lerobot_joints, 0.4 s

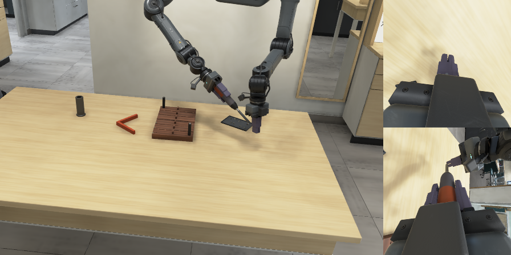R joints 56 24 -113 85 8 -3 -13, 447 89 213, 28 82 -49, 44 35 83, 34. L joints 14 3 -9 71 13 -80 50, 520 264 121, 8 12 -99, 82 -58 0, 2. Torso joints 635. Base. Camera 1960 490 893, -82 -30 -48, -38 93 6
{"right_j1.pos": 56.3, "right_j2.pos": 24.5, "right_j3.pos": -112.8, "right_j4.pos": 85.5, "right_j5.pos": 7.9, "right_j6.pos": -2.6, "right_j7.pos": -12.8, "right_grip.pos": 36, "left_j1.pos": 13.6, "left_j2.pos": 3.4, "left_j3.pos": -8.5, "left_j4.pos": 70.8, "left_j5.pos": 12.8, "left_j6.pos": -79.8, "left_j7.pos": 49.8, "left_grip.pos": 2, "t1.pos": 635.0, "forward.pos": 0.0, "left.pos": 0.0, "turn_left.pos": 0.0}

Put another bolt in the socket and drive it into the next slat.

{"right_j1.pos": 55.8, "right_j2.pos": 23.2, "right_j3.pos": -112.5, "right_j4.pos": 83.4, "right_j5.pos": 8.0, "right_j6.pos": -1.8, "right_j7.pos": -12.7, "right_grip.pos": 0, "left_j1.pos": 13.6, "left_j2.pos": 3.4, "left_j3.pos": -8.5, "left_j4.pos": 70.8, "left_j5.pos": 12.8, "left_j6.pos": -79.8, "left_j7.pos": 49.7, "left_grip.pos": 0, "t1.pos": 635.1, "forward.pos": 0.0, "left.pos": 0.0, "turn_left.pos": 0.0}
